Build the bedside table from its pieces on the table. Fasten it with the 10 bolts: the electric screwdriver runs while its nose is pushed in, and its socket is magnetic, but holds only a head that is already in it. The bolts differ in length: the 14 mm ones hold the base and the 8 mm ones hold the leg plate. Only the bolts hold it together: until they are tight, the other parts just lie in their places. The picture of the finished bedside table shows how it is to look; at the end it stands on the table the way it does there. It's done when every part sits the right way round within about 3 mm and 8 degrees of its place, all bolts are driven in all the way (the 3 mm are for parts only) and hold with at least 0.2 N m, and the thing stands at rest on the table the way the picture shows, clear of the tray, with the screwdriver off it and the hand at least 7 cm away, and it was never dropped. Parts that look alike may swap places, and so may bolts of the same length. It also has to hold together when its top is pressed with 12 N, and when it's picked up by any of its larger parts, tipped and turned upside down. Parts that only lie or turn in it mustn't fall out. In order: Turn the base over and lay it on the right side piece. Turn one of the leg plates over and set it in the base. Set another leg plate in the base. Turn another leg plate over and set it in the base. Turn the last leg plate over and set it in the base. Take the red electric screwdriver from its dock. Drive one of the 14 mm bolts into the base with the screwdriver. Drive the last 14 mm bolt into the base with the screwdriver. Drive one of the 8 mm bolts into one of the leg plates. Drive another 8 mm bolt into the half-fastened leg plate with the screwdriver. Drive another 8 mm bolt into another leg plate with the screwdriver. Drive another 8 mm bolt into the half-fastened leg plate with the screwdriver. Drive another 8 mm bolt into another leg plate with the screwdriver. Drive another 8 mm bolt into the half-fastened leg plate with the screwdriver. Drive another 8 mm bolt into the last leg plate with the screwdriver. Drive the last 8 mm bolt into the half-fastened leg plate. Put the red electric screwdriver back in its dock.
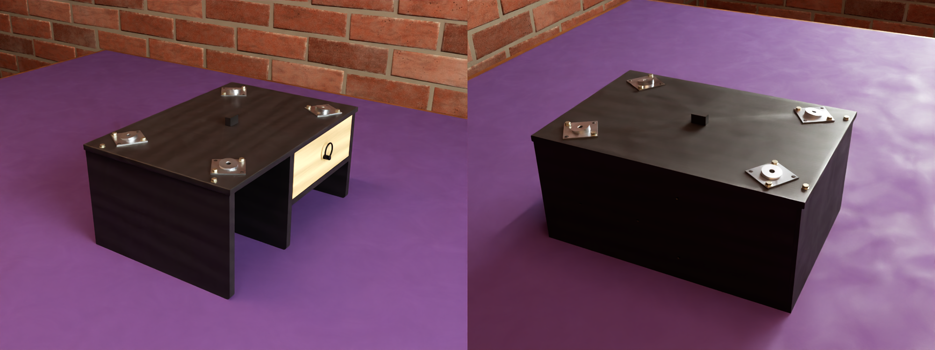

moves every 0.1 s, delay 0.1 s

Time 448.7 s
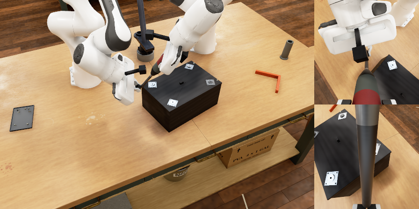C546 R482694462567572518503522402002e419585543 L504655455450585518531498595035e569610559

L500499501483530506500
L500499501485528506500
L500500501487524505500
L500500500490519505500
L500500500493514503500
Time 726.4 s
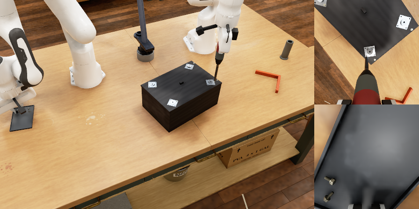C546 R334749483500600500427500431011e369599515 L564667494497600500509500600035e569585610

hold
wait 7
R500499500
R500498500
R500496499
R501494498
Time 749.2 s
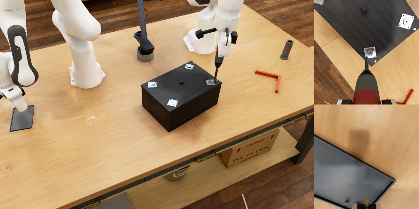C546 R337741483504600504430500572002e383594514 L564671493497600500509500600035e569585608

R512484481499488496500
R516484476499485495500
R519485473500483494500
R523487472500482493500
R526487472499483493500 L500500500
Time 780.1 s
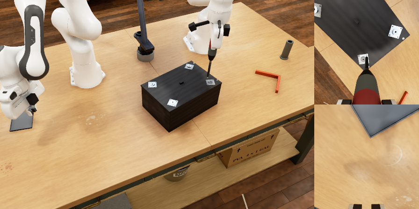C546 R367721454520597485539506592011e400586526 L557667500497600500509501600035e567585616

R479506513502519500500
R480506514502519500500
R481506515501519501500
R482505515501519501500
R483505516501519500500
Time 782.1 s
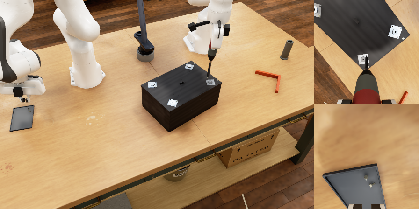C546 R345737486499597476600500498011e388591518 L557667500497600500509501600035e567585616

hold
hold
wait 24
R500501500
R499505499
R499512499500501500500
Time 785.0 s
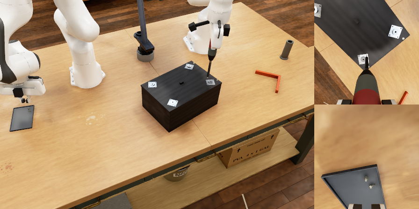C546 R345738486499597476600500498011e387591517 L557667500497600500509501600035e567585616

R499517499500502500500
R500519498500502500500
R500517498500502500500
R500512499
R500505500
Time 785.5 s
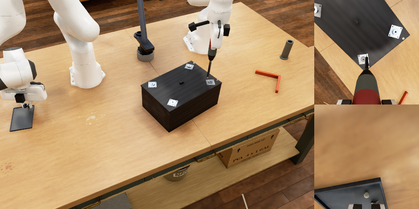C546 R345746485498597476600500495011e380597509 L557667500497600500509501600035e567585616

hold
hold
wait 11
R500501500
R500502500
R500503500
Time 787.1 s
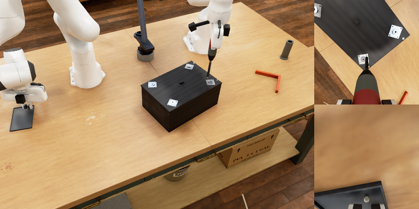C546 R345746485499597476600500495011e380597509 L557667500497600500509500600035e567585616

R500503500
R500503500
R500502500
R500502500
hold
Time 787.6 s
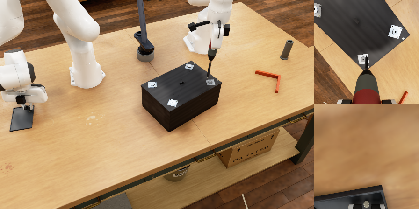C546 R345748485499597476600500495011e379598507 L557667500497600500509501600035e567585616

R500501501
hold
hold
R500500500500500500497
hold
hold
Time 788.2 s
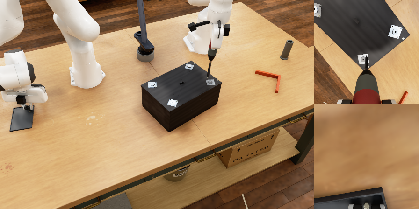C546 R345748486499597476600500495009e378598507 L557667500497600500509500600035e567585616

R500500500500500500497
hold
hold
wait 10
R500498500
R500496499
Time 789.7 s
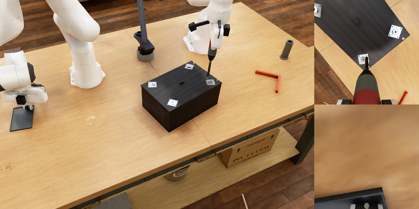C546 R345748486499597476600500495006e378598507 L557667500497600500509500600035e567585616

R498494498
R495495498
R491499496
R490502496
R494503497
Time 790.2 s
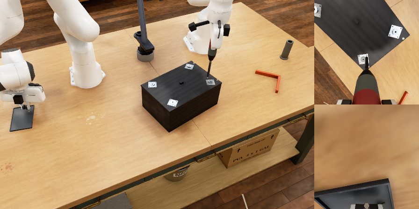C546 R343747484499597476600500495006e379597509 L557667500497600500509501600035e567585616

R498502499
R500503500
hold
R500501500
hold
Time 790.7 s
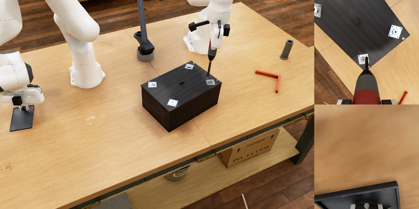C546 R342748484499597476600500495006e377599507 L557667500497600500509501600035e567585616

hold
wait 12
R500500500500500500504
hold
hold
hold
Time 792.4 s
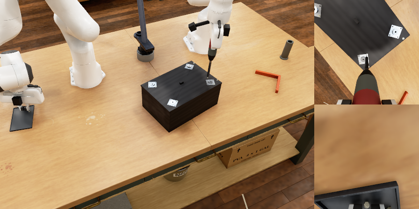C546 R342748484499597476600500495010e377599507 L557667500497600500509500600035e567585616

hold
R500498500
R500495500
R500489499
R499483498502499500503
R498483496505496500500
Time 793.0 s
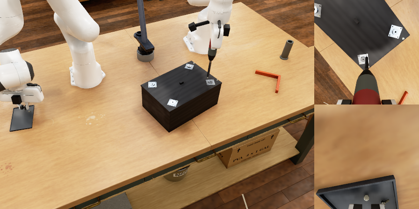C546 R342745484499597476600500495010e379597509 L557667500497600500509500600035e567585616

R498488494508494500500
R500492494509493501495
R501491495509493501500
R502492497508494501500
R502494498506496501504
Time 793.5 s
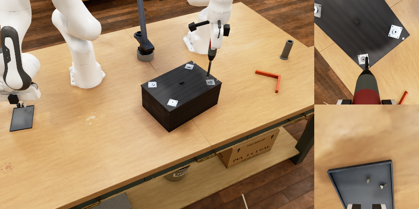C546 R341739481501600492600500506013e387592513 L557667500497600500509500600035e567585616

R502497499503497500500
R501498500
hold
hold
hold
hold
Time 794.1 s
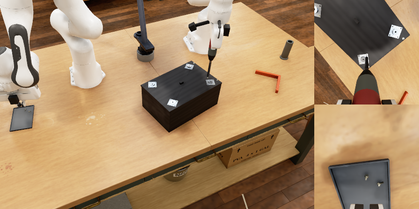C546 R342738481501600494600500509007e389592514 L557667500497600500509500600035e567585616

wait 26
R499501500500501501500
R498505500500503501500
R497511500500505500500
R497516501500507500500
R500519502500508500500e488513480
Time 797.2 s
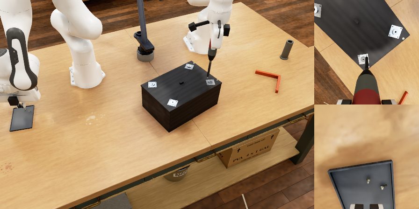C546 R341741481500600494600500504007e387593512 L557667500497600500509501600035e567585616

R501517502500507500500
R502511501500504500500
R501505501500502500500
hold
hold
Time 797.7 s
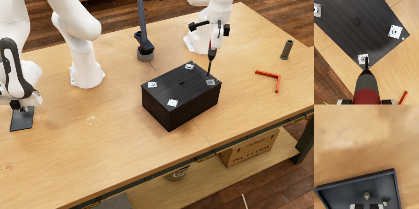C546 R342747482499600494600500495007e382598505 L557667500497600500509500600035e567585616

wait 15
R500501500
R500502500
R500503500
R500503500
R500503500
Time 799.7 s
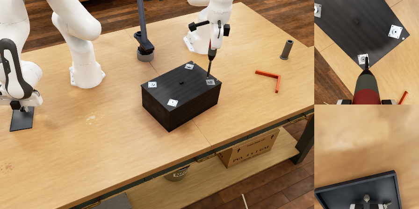C546 R342748482499600494600500495007e382599505 L557667500497600500509501600035e567585616

R499502499
R499502499
hold
R501501501
hold
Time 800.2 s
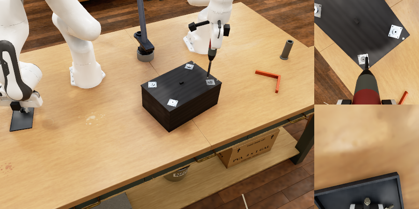C546 R341749482499600494600500495007e380599504 L557667500497600500509500600035e567585616

hold
hold
R500500500500500500497
hold
hold
hold
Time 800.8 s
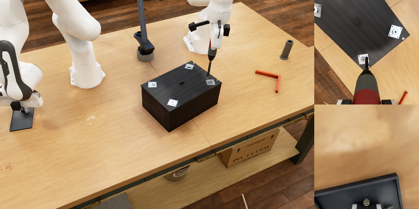C546 R342749482499600494600500495003e380599504 L557667500497600500509500600035e567585616

hold
hold
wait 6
R500500500500500500497
R500498500
R500495500
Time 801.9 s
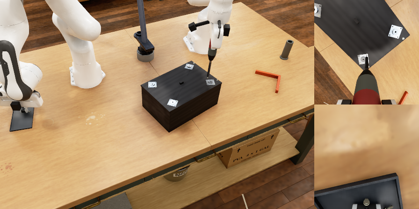C546 R342749482499600494600500495003e380599504 L557667500497600500509500600035e567585616

R500490499500500500504
R500484499
R500483500
R500487501
R500493501
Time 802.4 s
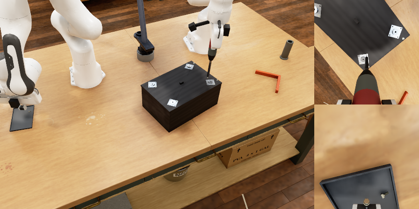C546 R342742482500600494600500495002e387595509 L557667500497600500509500600035e567585616

hold
hold
hold
hold
hold
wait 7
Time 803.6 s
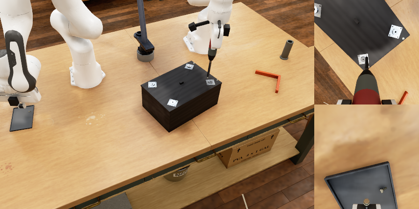C546 R342741482499600494600500495002e387594509 L557667500497600500509500600035e567585616

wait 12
L500500500
L499505500
L498510500
L498512501
hold
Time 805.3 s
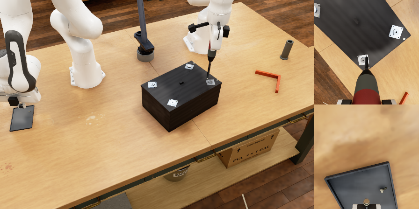C546 R341741482499600494600500495002e387594509 L557669500497600500509500600035e567585615

L500501500
hold
hold
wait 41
R500498500
R500495499500499500500
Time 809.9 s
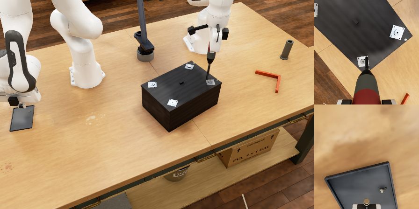C546 R341741482500600494600500495002e388594510 L557671500497600500509500600035e567585615

R502492495500495499500
R505490491500490499500
R507489487500486498500
R509491486500483498500
R509491484500482498500
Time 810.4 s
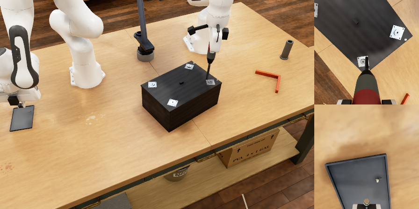C546 R344737478502600495599498511002e391591514 L557671500497600500509500600035e567585615

R509492483499481498500
R510492483499481497500
R511493484500482497500
R511492484499482498500
R511492484499481498500
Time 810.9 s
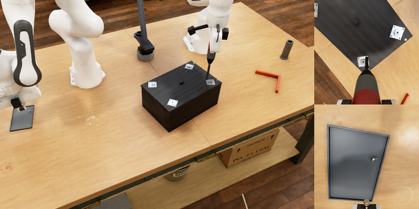C546 R348733470508600496591495541002e393590516 L557671500497600500509500600035e567585615

R512492485499481497500
R514492485499482497500
R515492486498482497500
R516493486498481497500
R517493487498481497500
